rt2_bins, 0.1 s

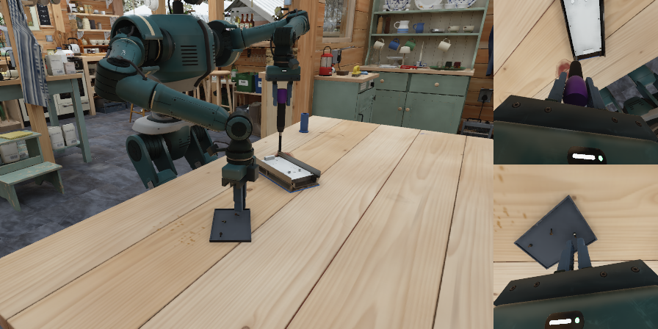R 508 -310 36, 0 0 -100, -21 98 0, 9. L 407 86 229, 0 0 -100, -79 -61 0, 35. Base. Camera 939 -918 436, -52 77 -36, 83 56 0

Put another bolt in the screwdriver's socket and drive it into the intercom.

0 128 128 127 128 128 127 234 128 128 128 128 128 128 255 128 128 128
